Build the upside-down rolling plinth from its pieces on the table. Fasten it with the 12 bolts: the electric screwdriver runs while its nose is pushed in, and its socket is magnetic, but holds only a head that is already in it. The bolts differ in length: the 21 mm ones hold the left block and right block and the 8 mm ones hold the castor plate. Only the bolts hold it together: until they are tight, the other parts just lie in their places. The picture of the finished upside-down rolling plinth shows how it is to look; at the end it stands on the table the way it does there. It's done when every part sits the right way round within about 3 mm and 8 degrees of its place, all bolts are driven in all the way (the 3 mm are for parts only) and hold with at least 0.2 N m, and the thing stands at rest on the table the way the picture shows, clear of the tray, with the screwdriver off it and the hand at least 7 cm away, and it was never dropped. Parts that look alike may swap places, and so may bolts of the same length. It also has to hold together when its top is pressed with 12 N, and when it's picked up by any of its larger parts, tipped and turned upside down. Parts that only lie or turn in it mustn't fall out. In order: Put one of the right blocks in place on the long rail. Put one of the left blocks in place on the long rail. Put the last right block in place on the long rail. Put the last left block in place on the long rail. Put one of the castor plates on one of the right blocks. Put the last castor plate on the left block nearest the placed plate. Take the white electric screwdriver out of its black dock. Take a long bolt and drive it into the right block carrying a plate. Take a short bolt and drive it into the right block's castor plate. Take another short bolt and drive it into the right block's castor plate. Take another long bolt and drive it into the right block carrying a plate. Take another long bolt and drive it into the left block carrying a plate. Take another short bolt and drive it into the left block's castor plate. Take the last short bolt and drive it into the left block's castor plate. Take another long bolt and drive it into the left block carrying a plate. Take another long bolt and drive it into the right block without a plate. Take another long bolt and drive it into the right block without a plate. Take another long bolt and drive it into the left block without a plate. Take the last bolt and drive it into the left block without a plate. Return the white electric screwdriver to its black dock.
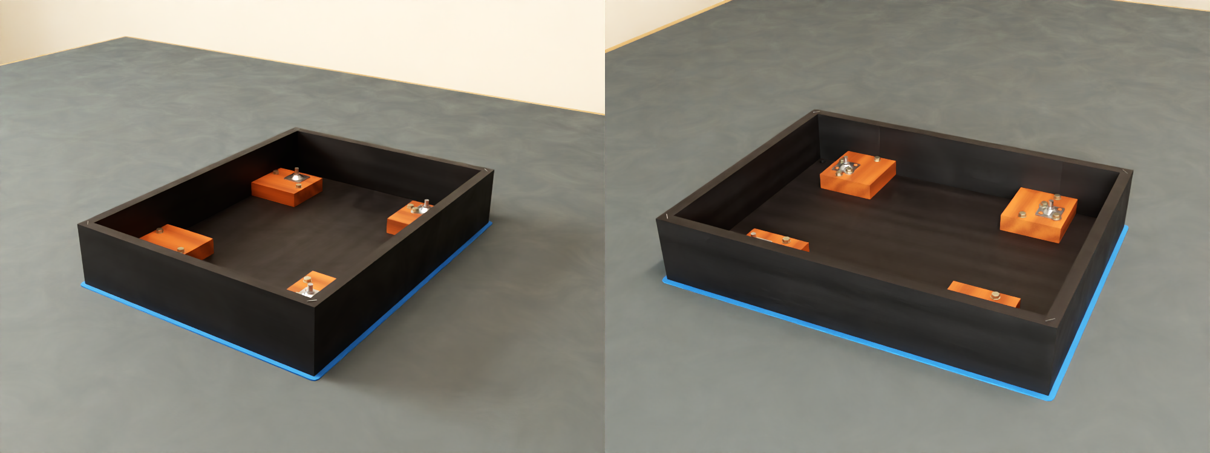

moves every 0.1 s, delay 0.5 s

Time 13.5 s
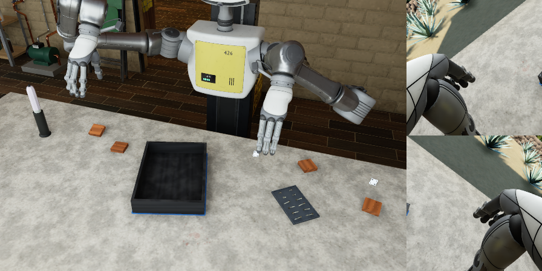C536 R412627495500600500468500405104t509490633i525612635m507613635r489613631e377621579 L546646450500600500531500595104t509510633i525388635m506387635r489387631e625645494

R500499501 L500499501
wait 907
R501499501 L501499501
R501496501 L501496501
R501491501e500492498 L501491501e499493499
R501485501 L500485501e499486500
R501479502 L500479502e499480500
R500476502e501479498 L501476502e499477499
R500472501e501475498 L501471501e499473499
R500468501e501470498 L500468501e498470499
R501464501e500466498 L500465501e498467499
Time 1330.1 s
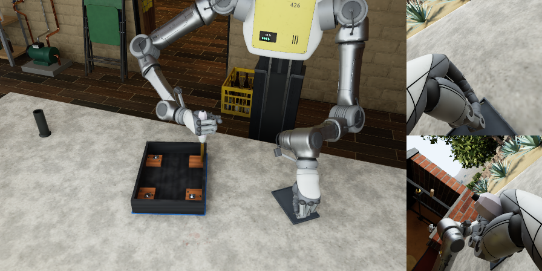C536 R518663497600496497497496400000t523566614i522545569m506543569r490540564e439641599 L575707432495600499494500600000t519455622i520443622m507452570r489455562e635676520

R501503501 Lt500498499
hold
Rr499507494
R500504501
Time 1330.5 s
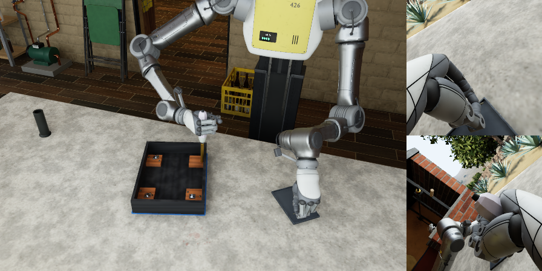C536 R518663496600496497497496400000t523566614i522545569m506544569r489540564e439641599 L575707432495600499494500600000t519455622i520443622m507452570r489455562e635676520

hold
hold
R500503500
L501499500
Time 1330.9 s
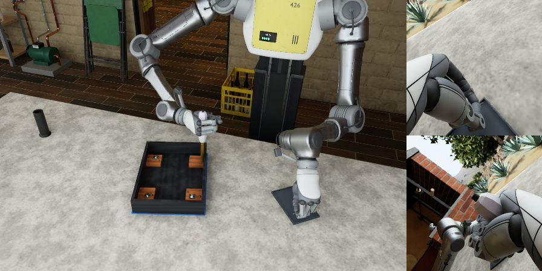C536 R518663496600496497497496400000t523566614i522544569m506543569r489540564e439641598 L575707432495600500494500600000t519455622i520443622m507452570r489455562e635676520

hold
Rm501504497 Li501503499
Lt500498499
Re499498495
Lt500497499
Lt500497499
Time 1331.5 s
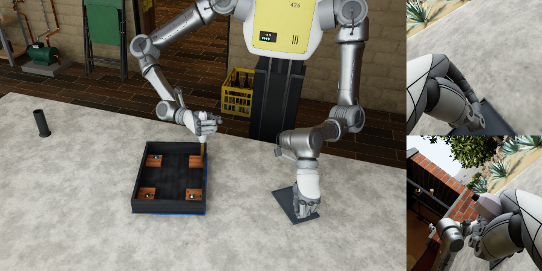C536 R518663496600496497497496400000t523566614i522544569m506543569r489540564e439641599 L575707432495600500494500600000t519455622i520443622m507452570r489455562e635676520

Rm499503497 Lt500497499
Lt500497499
Rr499507494 Lt500497499
R500504501i501506494 Lt500497499
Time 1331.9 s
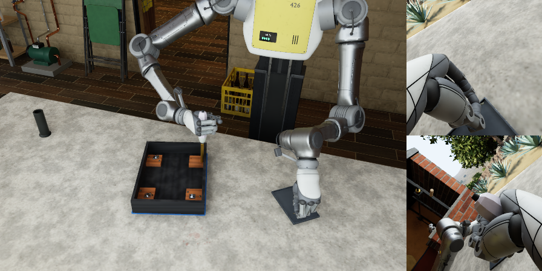C536 R518663496600496497497496400000t523566614i522545569m507544569r489540564e439640598 L575707432495600499494500600000t519455622i520443623m507452570r489455562e635676520

Lt500497499
Lt500497499
Lt500497499
Lt500497499
Rm500503496 Lt500497499
hold
R500503501
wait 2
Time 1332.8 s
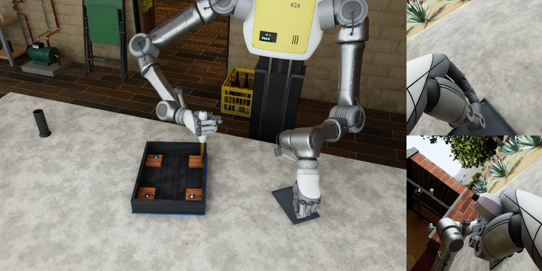C536 R518663496600496497497496400000t523566614i522544569m506543569r489540564e438639598 L575707432495600499494500600000t519455622i520443623m507452570r489455562e635676520

hold
Rr500507493
hold
hold
hold
hold
hold
hold
Rr499507493
hold
Rm500504497
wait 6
Rm500503496
Rr499506493
Ri500506493
hold
R499499501 L501494498
R498493501 L501486494500501499500
R497481500 L495483499499508493500
R497468500 L488487509499517486500i500503498
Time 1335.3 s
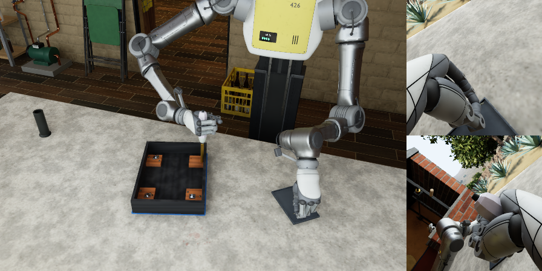C536 R518663496600496497497496400000t523566614i522544569m506543569r489540564e438639598 L575707432495600500494500600000t519455622i520443623m507452570r489455562e635676520

R498459494r499507493 L484492517497523482500
R499457485i501507494 L482494520496525481500e503491487
R499459475499499500500 L483497521494524481500
R499462467500498500500 L483497521493524481500
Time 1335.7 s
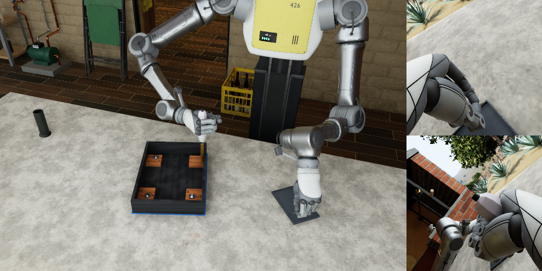C536 R517661496600495497497496400000t523565614i522544569m506543569r489540564e437638598 L575703431497600499496500600000t519455622i520443623m507452570r489455562e635674517

R506467463500496501500 L483498522492524483500
R516471462500495501500 L483498522490524484500
R528480464500494501500m500504497 L484498523488524485500
R538490467500492501500 L485498523487524486500
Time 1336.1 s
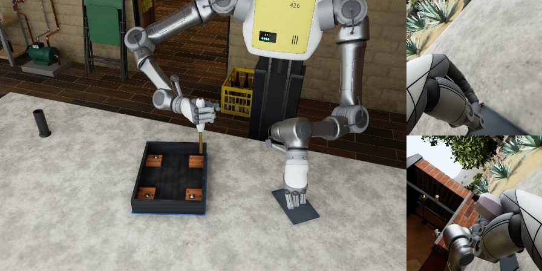C536 R516644492600494497497496400000t523566614i522544569m506543569r489540564e434630594 L569700437522597491529502596000t519455622i520443623m507452570r489455562e636671512

R543495469500491502500 L486499522485524487500e512495494
R545497469500491502500 L486500522484524488500
R547498473500491502500 L487500522484524490500
R549498479500491502500r500507494 L487500522483524492500
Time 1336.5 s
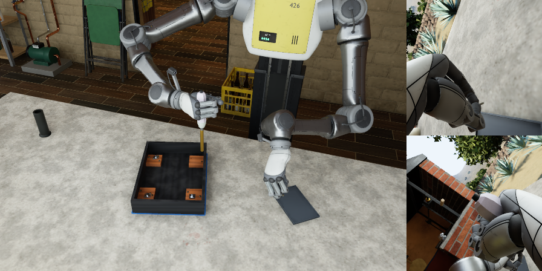C536 R519632476600493504504496400000t523566614i522545569m506543569r489540564e436623574 L561699445539585466561503579000t519455622i520443623m507452570r489455562e639670511

R547498496500493502500 L488499522482524494500
R543498515500494501500 L489499522481525495500e520491493
R533498523500496501500 L489499520480525497500
R522498520500498501500 L488500516480524499500
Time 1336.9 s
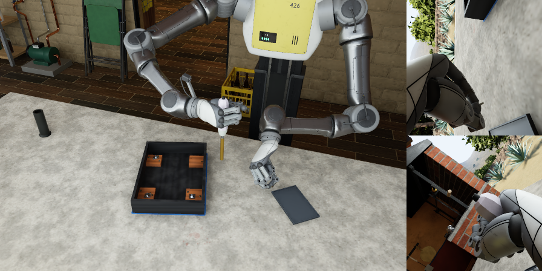C536 R537630463598493518518496402000t523566614i522545569m506544569r489540564e446621551 L555697453537566434586504551000t519455622i520443623m507452570r489455562e644669509

R513499513m500503496 L491500504486518500500
L495500489494509500500
L498499486499503500500e500490489
R500499501499499501500 L500499493500501500500
